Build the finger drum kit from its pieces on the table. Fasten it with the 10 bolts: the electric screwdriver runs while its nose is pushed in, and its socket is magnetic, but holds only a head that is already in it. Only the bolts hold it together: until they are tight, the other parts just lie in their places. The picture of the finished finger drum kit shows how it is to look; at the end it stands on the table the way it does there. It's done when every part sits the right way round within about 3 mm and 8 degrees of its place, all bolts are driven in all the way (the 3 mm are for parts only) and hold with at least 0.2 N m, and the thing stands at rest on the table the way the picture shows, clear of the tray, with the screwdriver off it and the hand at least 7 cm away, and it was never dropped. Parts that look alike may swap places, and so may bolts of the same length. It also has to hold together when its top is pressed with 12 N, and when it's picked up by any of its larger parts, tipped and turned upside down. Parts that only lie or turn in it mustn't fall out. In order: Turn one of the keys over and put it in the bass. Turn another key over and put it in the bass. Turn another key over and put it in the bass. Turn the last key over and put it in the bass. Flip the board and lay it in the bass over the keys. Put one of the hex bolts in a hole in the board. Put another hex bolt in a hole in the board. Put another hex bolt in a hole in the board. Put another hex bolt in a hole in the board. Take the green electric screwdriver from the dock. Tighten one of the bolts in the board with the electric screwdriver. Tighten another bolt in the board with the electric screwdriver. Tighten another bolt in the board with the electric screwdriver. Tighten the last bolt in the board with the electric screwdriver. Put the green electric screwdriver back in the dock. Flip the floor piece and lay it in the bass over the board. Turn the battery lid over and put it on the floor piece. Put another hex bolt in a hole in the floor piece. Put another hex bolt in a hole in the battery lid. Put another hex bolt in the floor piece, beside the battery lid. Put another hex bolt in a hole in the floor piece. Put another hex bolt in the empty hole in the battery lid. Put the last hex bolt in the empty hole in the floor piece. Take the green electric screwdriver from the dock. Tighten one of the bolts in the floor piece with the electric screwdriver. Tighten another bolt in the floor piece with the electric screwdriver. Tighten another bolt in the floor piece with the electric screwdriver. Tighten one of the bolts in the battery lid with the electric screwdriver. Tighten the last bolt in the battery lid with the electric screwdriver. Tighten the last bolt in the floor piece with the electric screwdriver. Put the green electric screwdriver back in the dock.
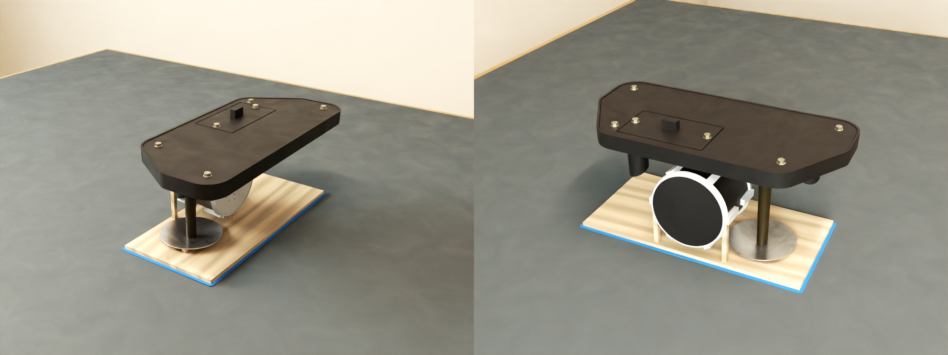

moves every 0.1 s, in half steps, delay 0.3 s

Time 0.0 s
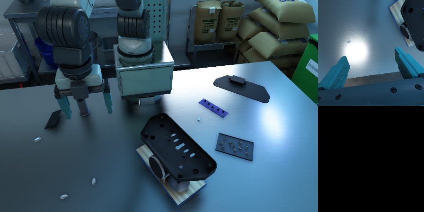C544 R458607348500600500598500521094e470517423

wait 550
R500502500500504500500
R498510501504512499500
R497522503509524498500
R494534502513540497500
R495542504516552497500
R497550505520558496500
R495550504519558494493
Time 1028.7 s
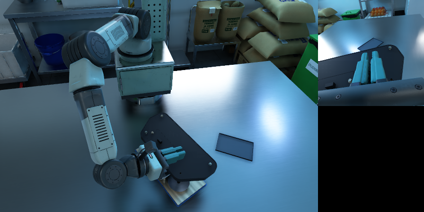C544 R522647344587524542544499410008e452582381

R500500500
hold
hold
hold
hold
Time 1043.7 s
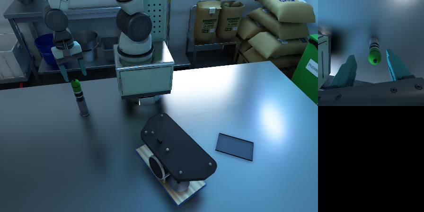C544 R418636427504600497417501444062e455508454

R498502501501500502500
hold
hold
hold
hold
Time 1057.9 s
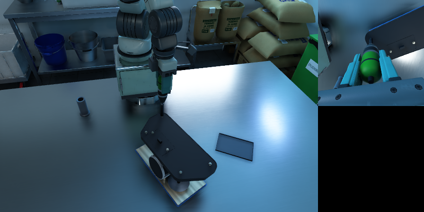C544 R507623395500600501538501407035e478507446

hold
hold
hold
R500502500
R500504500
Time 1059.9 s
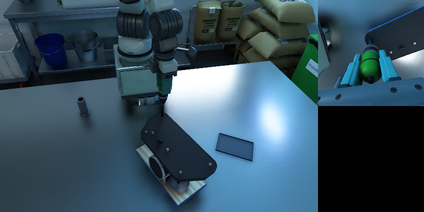C544 R507624395500600501538501407035e478508444

R501506502
R501506502
hold
R500508500
hold
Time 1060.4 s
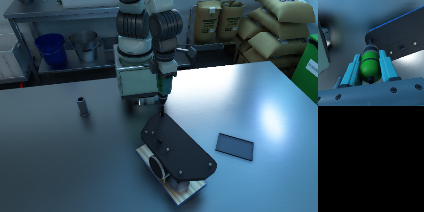C544 R507625395500600501538501407035e477508444

hold
hold
R501506502
R501508502
hold
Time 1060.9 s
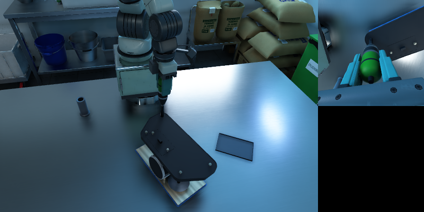C544 R507625394500600501538501407035e477508443

hold
hold
hold
R500508500
hold
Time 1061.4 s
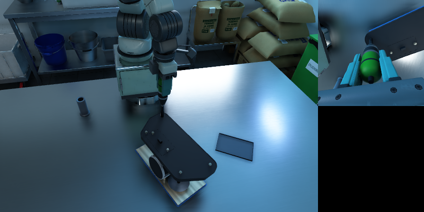C544 R507625395500600501538501407035e477508443

hold
hold
hold
hold
hold
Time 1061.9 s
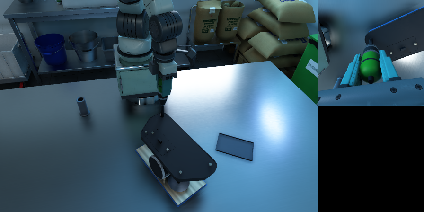C544 R507626395500600501539501408035e477508443

Re543498513
hold
hold
hold
hold
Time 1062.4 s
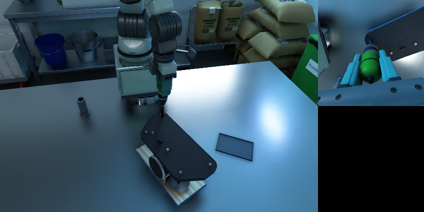C544 R507626394500600501538501407035e479508443

hold
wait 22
R501504502
R501488502
R504470499
R522462473500498500500
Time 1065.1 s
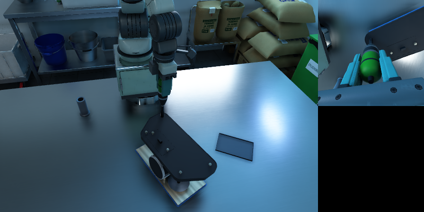C544 R507626394500600501538501407035e483508445

R540460442500496500500
R552464425500496500500
R555472419499496498500
R559480415499496498500
R559488418500496500500
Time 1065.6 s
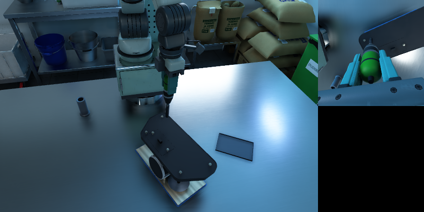C544 R513617387500600501540501408035e483508445

R559494415500496500500
R557500412499494498500
R554506415499494498500
R555510417
R552514422500496500500
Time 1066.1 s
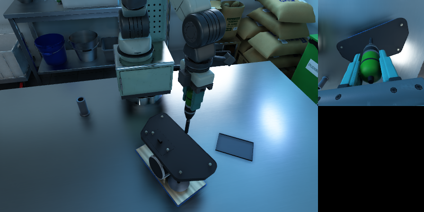C544 R529614364500600501543501410035e490516426

R547514429499496498500
R531514450497496500500
R519514473
R508510491
hold
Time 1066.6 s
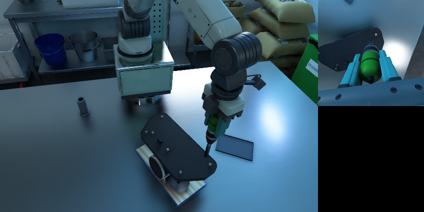C544 R543617343501600501547501412035e499530408

R500498500
hold
hold
hold
hold
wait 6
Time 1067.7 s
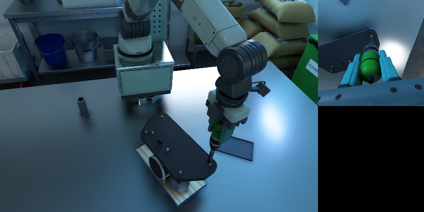C544 R544619341500600500547500412035e501534405

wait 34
R502500499
R504504499
R507510502
R507510502
R506508500
hold
hold
hold
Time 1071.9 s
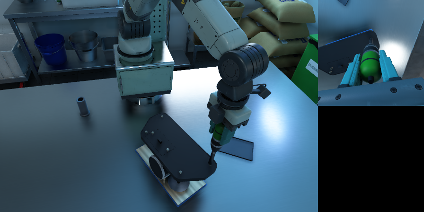C544 R545622341500600500547500412035e502535405

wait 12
R501500502
hold
R500498500
hold
hold
hold
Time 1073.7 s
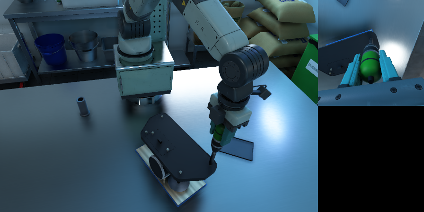C544 R546622341500600500547500412035e502535404

hold
R500500500
R500502500
R500504500
hold
R501502502
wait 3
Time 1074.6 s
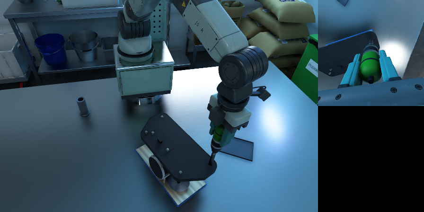C544 R546623341500600501547500412035e502535404

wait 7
R500504500
R500508500
R500510500
hold
R500510500
hold
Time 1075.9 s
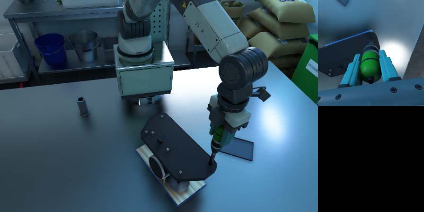C544 R546624341500600501547501412035e503536404

R500510500
R500510500
hold
R500510500
hold
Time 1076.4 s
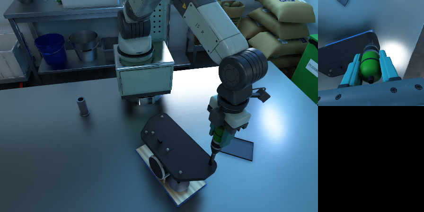C544 R546624341500600501547501412035e503536404

R500512500
hold
hold
hold
hold
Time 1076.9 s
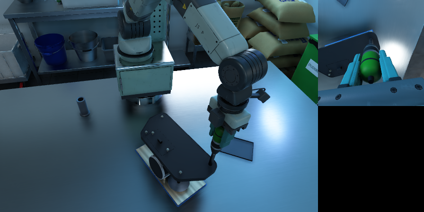C544 R546625341500600501547501412035e503536404

R500510500
R500512500
hold
hold
hold
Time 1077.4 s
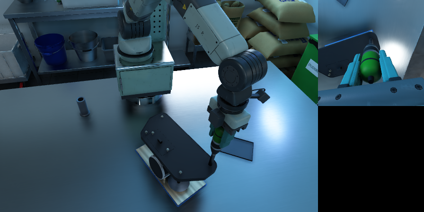C544 R546625341500600501547501412035e503536404

hold
R500510500
R500512500
hold
hold
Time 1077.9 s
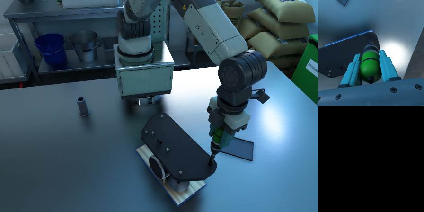C544 R546625341500600501547501412035e503536404

hold
hold
hold
R500510500
R500512500
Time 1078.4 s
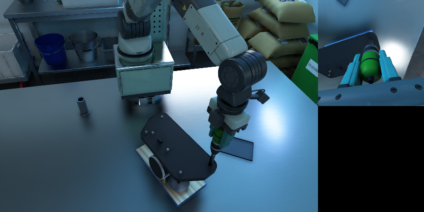C544 R546626341500600501548501412035e503536403

hold
hold
hold
hold
hold
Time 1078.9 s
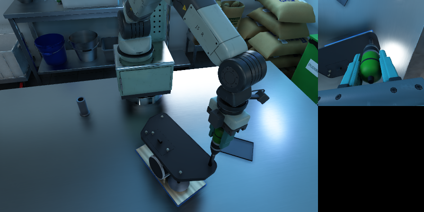C544 R546626341500600501548501412035e503536403

Re555498527
hold
hold
hold
hold
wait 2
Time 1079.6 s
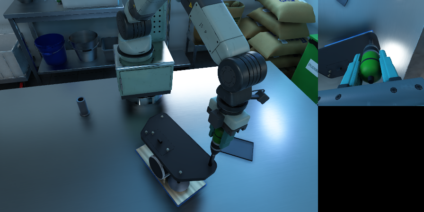C544 R546626341500600501547501412035e510536407

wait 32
R500510500
R500496500
R497478500
R475470492500506500500
R443466483500512500500
R422476479500514500500
R415486480500516500500
R415490477500516500500
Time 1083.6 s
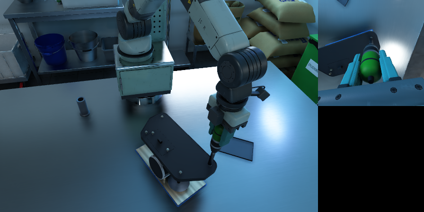C544 R544622341500600501546500411035e508534408

R429490479500514500500
R452498483501510502500
R474506491
R489508496500502500500
hold
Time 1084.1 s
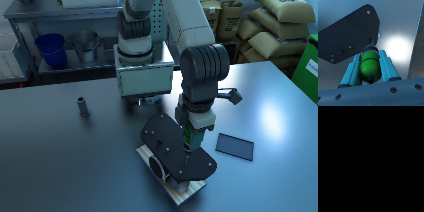C544 R523618335501600501533500406035e499531408

hold
hold
hold
hold
hold
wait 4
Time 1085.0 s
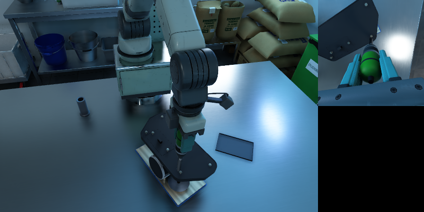C544 R519620334501600501531501405035e498531407

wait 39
R503502500
R506508500
R508512501
R510512499
R507506499
R503500500
hold
hold
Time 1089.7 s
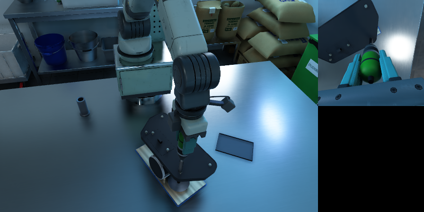C544 R521622334501600501531501405035e499532406

hold
hold
hold
hold
R497498500
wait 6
R500500500
R500502500
R500504500
hold
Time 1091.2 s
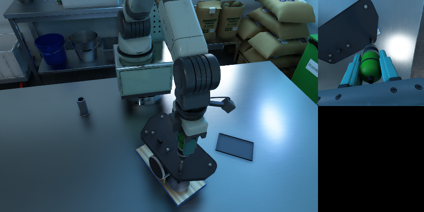C544 R521622334501600501531501405035e499532406

R500500500
hold
R503498500
hold
R500498500
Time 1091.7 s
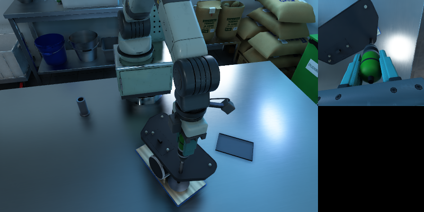C544 R521623334501600501531501405035e499533406

hold
hold
hold
R500502500
R500506500
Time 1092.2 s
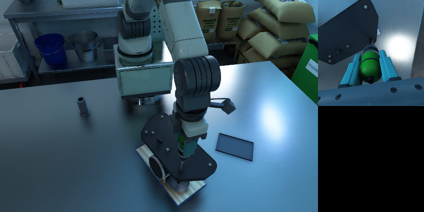C544 R521623334501600501531501405035e499533405

R500508500
R500510500
R500510500
hold
R500510500
hold
R500510500
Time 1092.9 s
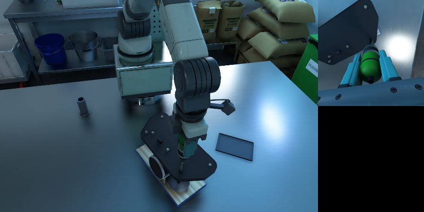C544 R521624334501600501531501405035e499533405

R500510500
R500512500
hold
hold
R501510502
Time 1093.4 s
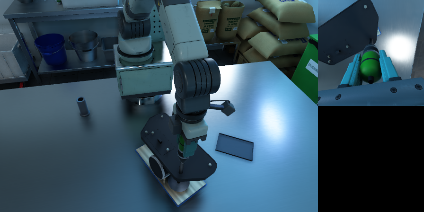C544 R521625334501600501531501405035e499533405

hold
R500510500
R500512500
hold
hold
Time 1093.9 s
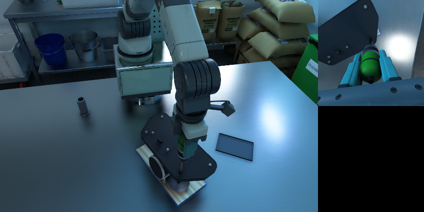C544 R521625334500600501531501405035e500533405

hold
hold
hold
R500512500
hold
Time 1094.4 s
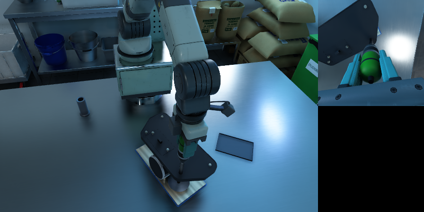C544 R521625334500600501531501405035e500534405

hold
hold
hold
hold
R500512500
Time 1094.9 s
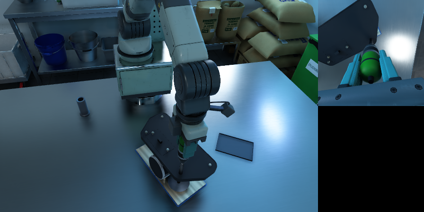C544 R521626334501600501531501405035e500534405

hold
hold
hold
hold
hold
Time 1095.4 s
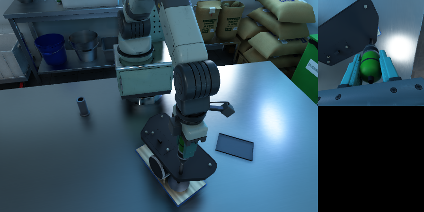C544 R521626334501600501531501405036e499534405

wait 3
Re531504508
R501506502
R501490502
R498474507
R485470529
R470470551500502500500
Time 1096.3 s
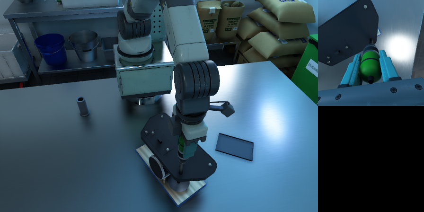C544 R521625334500600501531501405036e503534406

R462478564
R463484568502502499500
R467488563
R472492550
R482500531
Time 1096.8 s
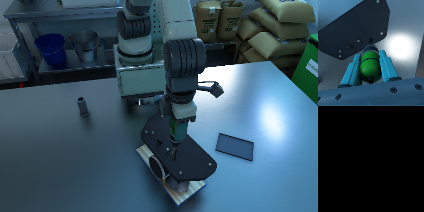C544 R515619345501600500530500405035e499525415

R493508514501502502500
hold
R500500500500500500500
hold
R500498500
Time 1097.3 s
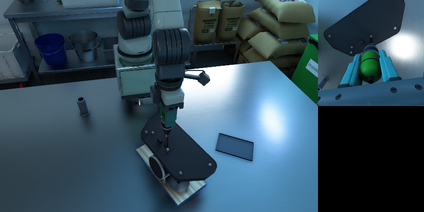C544 R510619355501600501529501404035e496519423

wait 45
R500500500
R503506500
R507512502
R510512502
R508510504
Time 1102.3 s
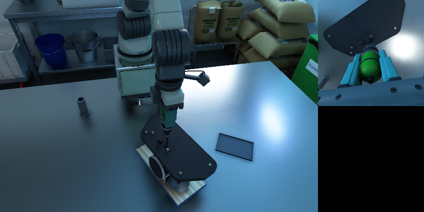C544 R510620355501600501529501404035e496519423

hold
hold
hold
hold
hold
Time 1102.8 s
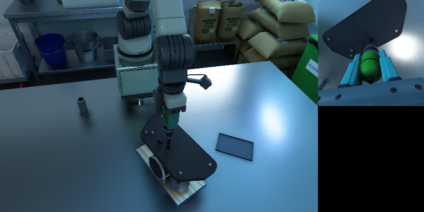C544 R512623355501600501529501404035e497520422

hold
hold
R499498498
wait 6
R500500500
hold
R502502499
hold
R500502500500500500500
hold
R499502498
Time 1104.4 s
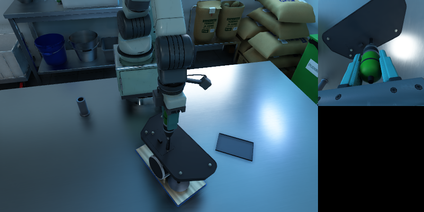C544 R512623355501600501529501404035e497520422

hold
hold
hold
hold
hold
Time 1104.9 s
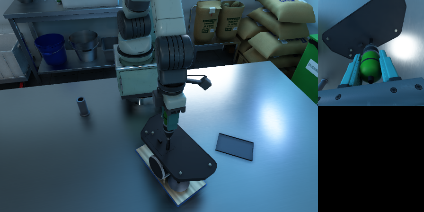C544 R511623355501600501529501404035e497520421

R500504500
R500506500
R500508500
R500508500
hold
R500508500
hold
R500506500
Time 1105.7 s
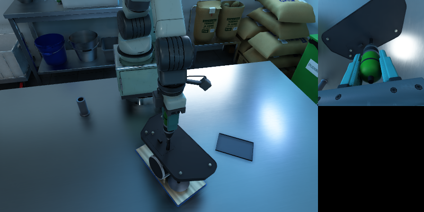C544 R512623355502600501529501404035e497520421

R500508500
hold
R500508500
hold
R500508500
